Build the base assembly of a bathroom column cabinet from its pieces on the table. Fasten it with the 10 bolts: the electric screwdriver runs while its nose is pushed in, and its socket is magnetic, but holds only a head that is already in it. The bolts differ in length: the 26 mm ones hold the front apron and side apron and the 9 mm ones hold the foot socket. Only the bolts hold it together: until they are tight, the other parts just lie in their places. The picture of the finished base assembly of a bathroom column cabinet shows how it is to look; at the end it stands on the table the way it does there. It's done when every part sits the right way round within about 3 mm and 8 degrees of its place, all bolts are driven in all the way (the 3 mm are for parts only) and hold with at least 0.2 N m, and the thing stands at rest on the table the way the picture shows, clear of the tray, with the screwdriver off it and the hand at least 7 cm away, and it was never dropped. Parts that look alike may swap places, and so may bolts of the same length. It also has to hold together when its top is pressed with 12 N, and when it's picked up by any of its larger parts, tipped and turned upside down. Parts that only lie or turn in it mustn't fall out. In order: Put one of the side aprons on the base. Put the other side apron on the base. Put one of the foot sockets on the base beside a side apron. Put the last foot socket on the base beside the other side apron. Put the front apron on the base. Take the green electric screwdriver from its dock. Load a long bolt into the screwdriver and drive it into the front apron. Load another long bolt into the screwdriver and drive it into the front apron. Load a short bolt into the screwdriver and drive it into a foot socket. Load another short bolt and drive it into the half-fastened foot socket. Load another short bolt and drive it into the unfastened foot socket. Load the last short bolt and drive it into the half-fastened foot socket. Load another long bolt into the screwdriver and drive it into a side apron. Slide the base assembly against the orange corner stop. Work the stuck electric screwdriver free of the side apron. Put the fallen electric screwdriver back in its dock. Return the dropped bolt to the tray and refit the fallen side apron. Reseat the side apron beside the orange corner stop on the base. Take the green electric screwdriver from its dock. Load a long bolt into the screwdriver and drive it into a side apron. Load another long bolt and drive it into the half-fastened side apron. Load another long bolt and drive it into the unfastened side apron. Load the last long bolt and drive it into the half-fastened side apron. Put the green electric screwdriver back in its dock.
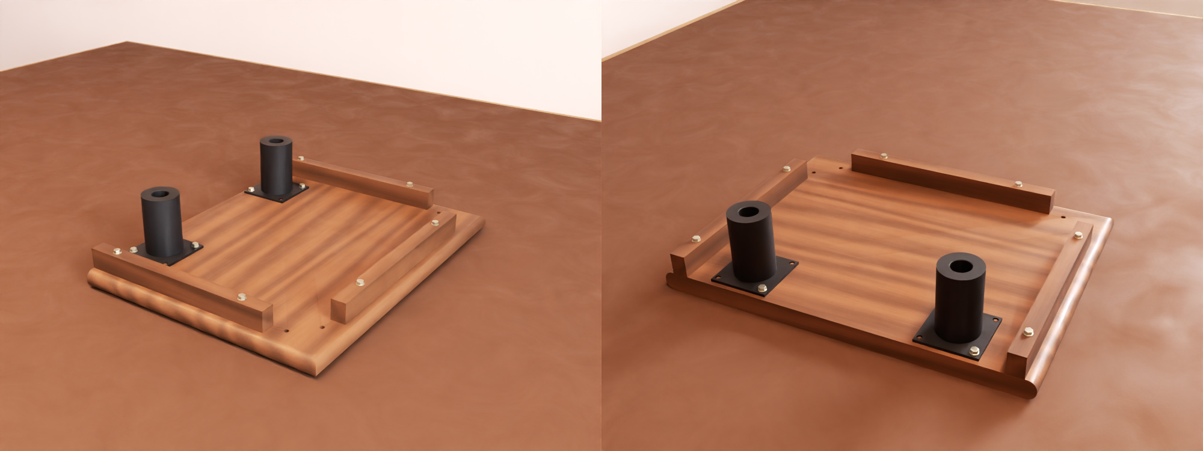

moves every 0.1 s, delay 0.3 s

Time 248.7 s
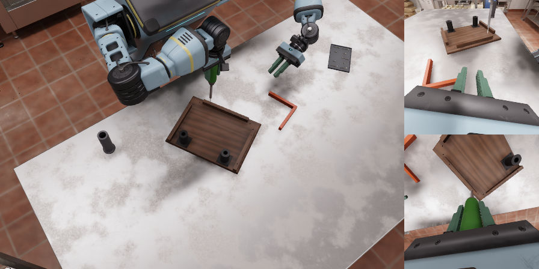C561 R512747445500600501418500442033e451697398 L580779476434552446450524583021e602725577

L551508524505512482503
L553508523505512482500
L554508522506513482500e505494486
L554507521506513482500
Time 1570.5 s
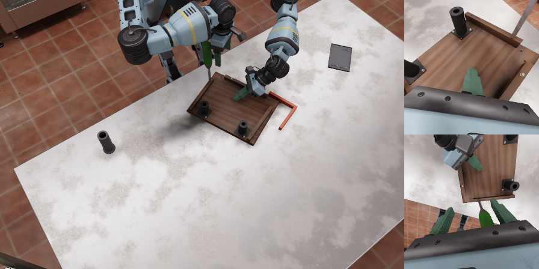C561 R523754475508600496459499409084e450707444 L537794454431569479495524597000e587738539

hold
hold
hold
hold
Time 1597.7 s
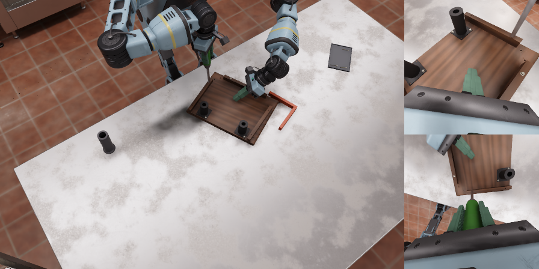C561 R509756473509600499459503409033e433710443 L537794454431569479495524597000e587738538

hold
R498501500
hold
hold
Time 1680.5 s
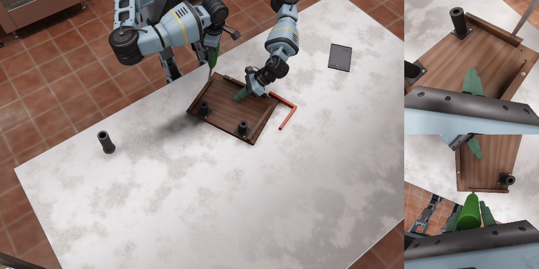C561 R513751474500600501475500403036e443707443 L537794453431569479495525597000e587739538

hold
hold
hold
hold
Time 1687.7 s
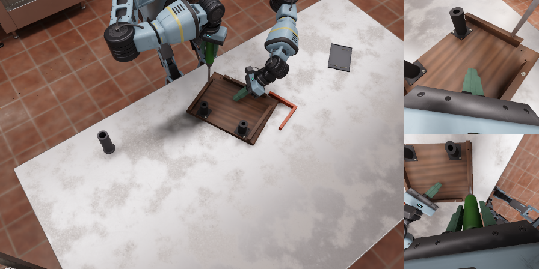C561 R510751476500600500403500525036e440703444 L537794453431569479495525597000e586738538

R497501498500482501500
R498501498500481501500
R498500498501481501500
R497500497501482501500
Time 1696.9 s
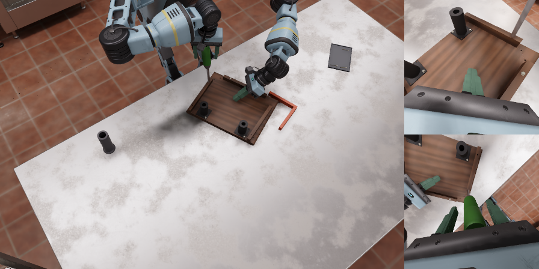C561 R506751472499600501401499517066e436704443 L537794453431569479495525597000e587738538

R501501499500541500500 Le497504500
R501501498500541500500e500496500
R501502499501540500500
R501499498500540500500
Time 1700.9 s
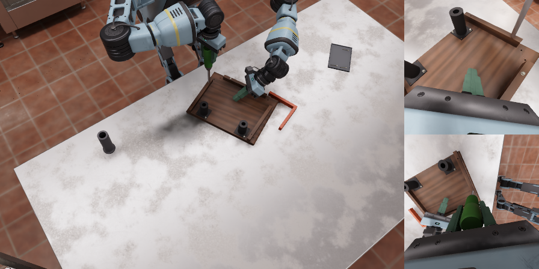C561 R509751470499600501420499560036e438703443 L537794453431569479495525597000e587738538

R504501498500482500500
R504501498500482500500
R504501499500482500500
R504500499500482500500
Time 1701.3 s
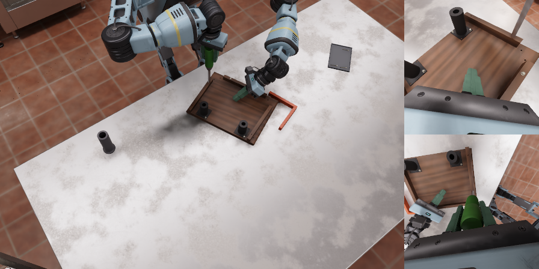C561 R510751470500600501406499535036e439704443 L537794453431569479495525597000e587738538

R504500499500481500500
R504501499500481500500
R504501500500482500500
R504501501500482501500e504498500
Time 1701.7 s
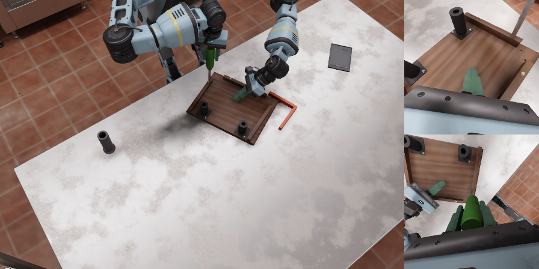C561 R511751470500600501400500507036e440705443 L537794453431569479495525597000e587738538

R504501501500482501500
R503500501500482500500
R503500501500481500500
R504500500500481500500
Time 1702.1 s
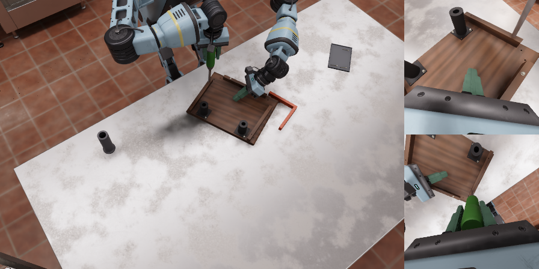C561 R512751471500600501402500478037e441705443 L537794453431569479495525597000e587738538

R504500500500482501500
R504500501500482501500
R503500502500482500500
R503500502500481500500
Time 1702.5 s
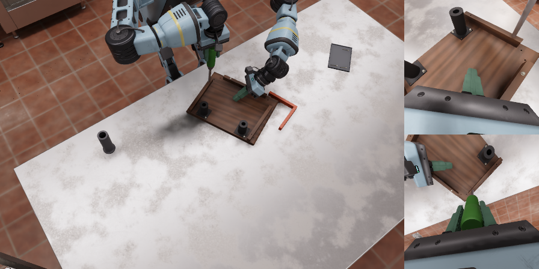C561 R512751471500600501412501452037e441706443 L537794453431569479495525597000e587738538

R503500501500481501500e504497500
R504500501499482501500
R503500502499482500500
R503500503500481500500
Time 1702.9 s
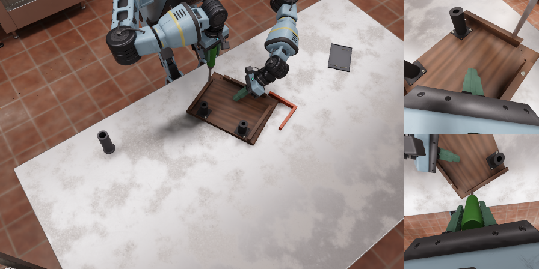C561 R512751472500600502430501429037e442706443 L537794453431569479495525597000e587739538

R503500503500481501500
R503501503499481501500
R502501503499481501500
R501500503500485501500
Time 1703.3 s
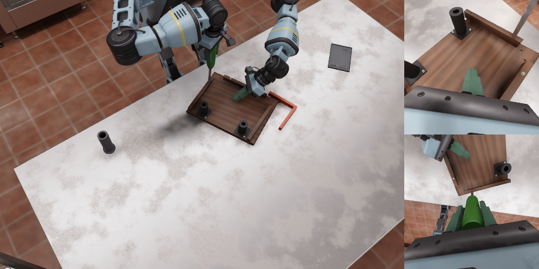C561 R513751473500600502452502412037e442707443 L537794453431569479495525597000e588739539

R501500503
hold
hold
hold
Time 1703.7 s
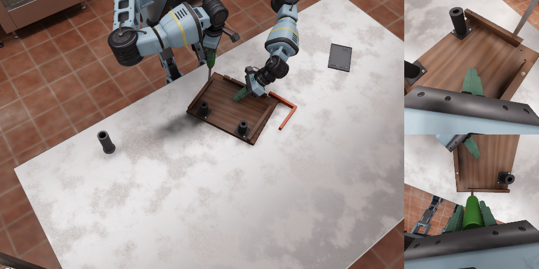C561 R513751473500600502474502403037e442708443 L537794453431569479495525597000e588739539

hold
hold
hold
R502500502499500500500
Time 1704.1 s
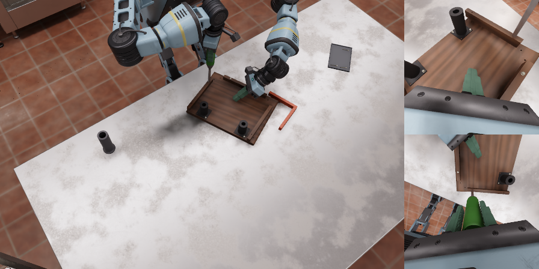C561 R513752473500600502475502403037e442708443 L537794453431569479495524597000e588739539

hold
hold
hold
hold
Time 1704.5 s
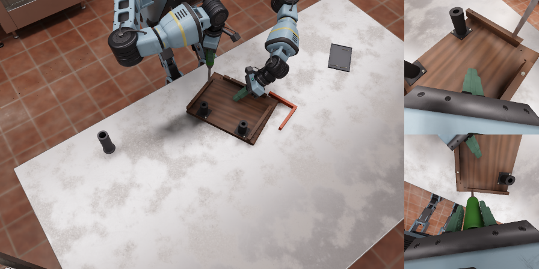C561 R513752474500600501475501403037e443708443 L537794453431569479495524597000e588739539

hold
hold
hold
hold
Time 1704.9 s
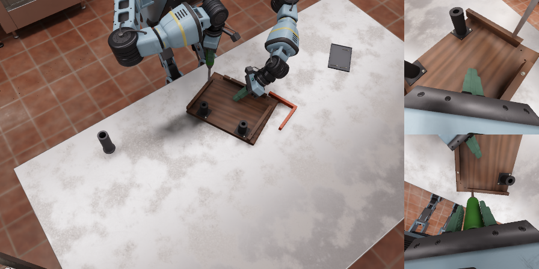C561 R513752474500600502475501403037e443708443 L537794453431569479495524597000e588739539

hold
hold
hold
hold
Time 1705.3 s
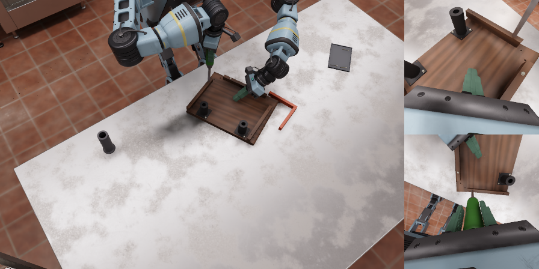C561 R513752474500600502475501403037e443708443 L537794453431569479495524597000e588739539

hold
hold
hold
hold
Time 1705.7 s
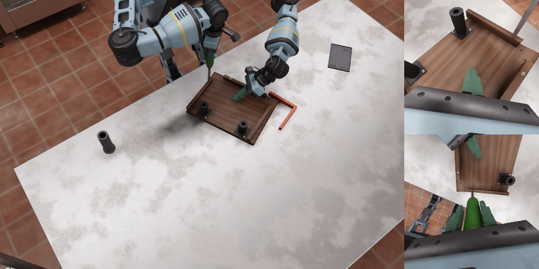C561 R513752474500600502475501403037e443708443 L537794453431569479495524597000e588739539

hold
hold
hold
hold
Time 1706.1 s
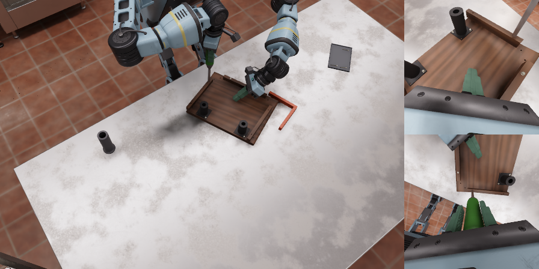C561 R513752473500600502475502403037e443708443 L537794453431569479495524597000e588739539

hold
hold
hold
hold
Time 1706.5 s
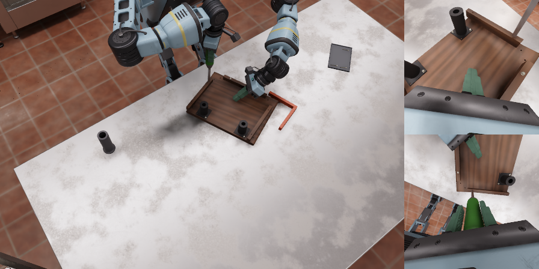C561 R513752473500600502475501403037e443708443 L537794453431569479495524597000e588739539

hold
hold
hold
hold
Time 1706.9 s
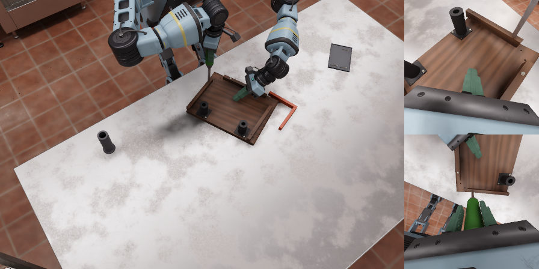C561 R513752474500600501475501403037e443708443 L537794453431569479495524597000e588739539

hold
hold
hold
hold
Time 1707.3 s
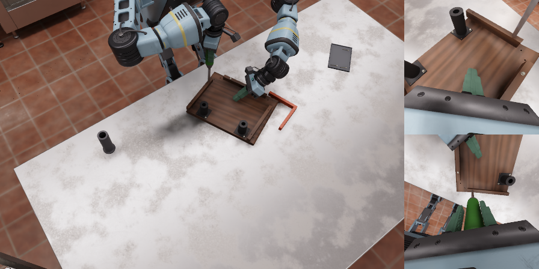C561 R513752474500600501475501403037e443708443 L537794453431569479495524597000e588739539

hold
hold
hold
hold
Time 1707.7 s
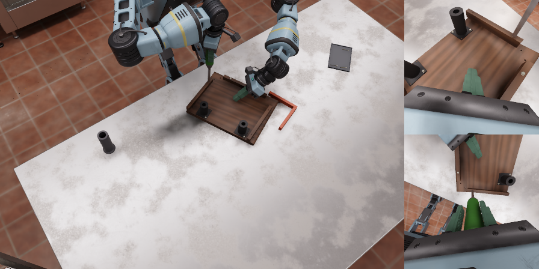C561 R513752474500600502475501403037e443708443 L537794453431569479495524597000e588739539

hold
hold
hold
hold
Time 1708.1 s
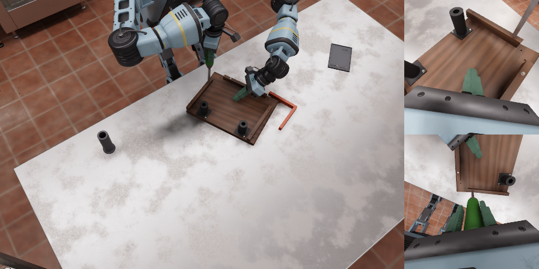C561 R513752474500600502475501403037e443708443 L537794453431569479495524597000e588739539

hold
hold
R501498501500500500529
hold
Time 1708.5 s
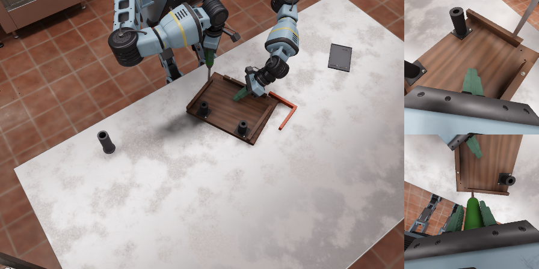C561 R513752474500600502475501403037e443708443 L537794453431569479495524597000e588739539

R501498501499501501500
hold
R499501498500510500500
R498500498500526500500
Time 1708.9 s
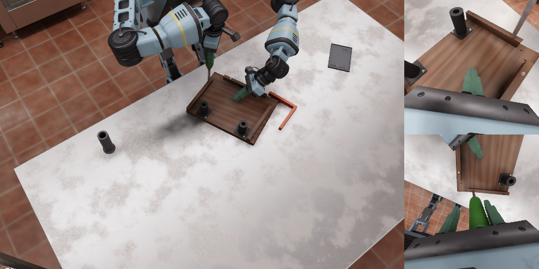C561 R513751474500600502476502403066e443707443 L537794453431569479495525597000e587739538

R497498498500537500500
R496498498500541501500
R497499498500541501500e496494500
R500501498500541500500
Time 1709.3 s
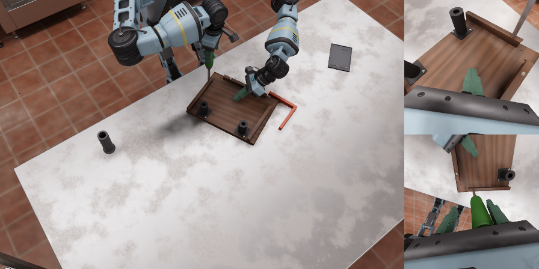C561 R512751474500600501451501413066e442707443 L537794453431569479495525597000e588739539

R501501498500541500500
R501501498500541500500
R501501498500540500500e499494500
R501501499500540500500 Le497505500
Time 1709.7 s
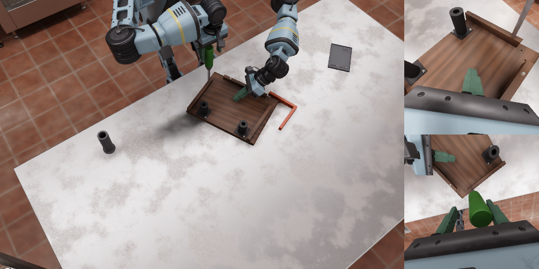C561 R511750474499600501409500459066e441705443 L537794453431569479495525597000e587739539

R501500499500541500500
R502499498500541499500
R501503499501541500500
R501501499501541500500
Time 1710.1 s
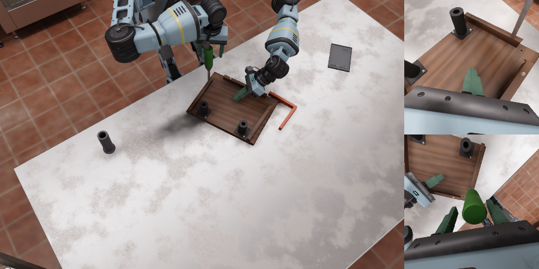C561 R511750474499600500402499520066e441702444 L537794453431569479495525597000e588739538

R501501498500541500500
R500501498500541500500
R500501498500540500500
R500501498500540500500
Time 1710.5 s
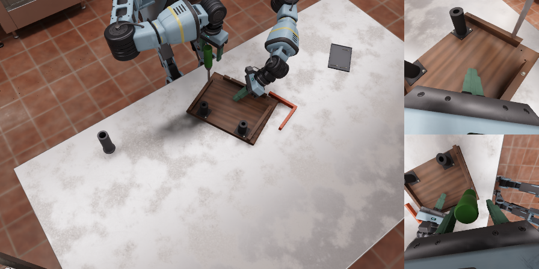C561 R511750474500600501433499574066e441702444 L537794453431569479495525597000e588739539

R501500498500541500500e499494501
R501500499500541500500 Le497505500
R501501499501531500500e500495501
R500502499501515500500
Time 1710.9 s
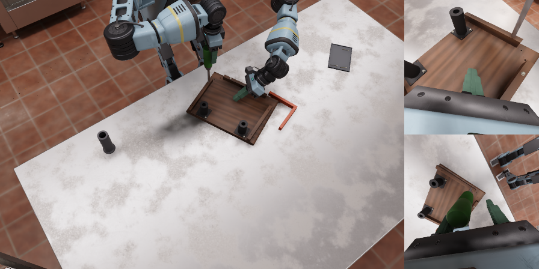C561 R511750474499600500489499599066e440700444 L537794453431569479495525597000e587738538

hold
hold
hold
hold
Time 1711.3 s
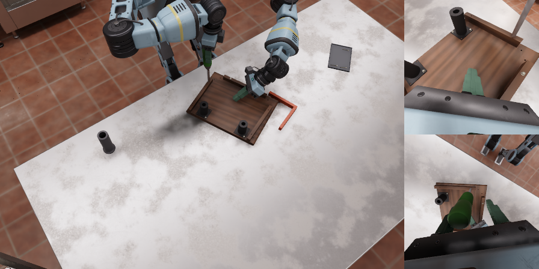C561 R511750474500600501526499597066e440699444 L537794453431569479495525597000e587739539

hold
hold
hold
hold
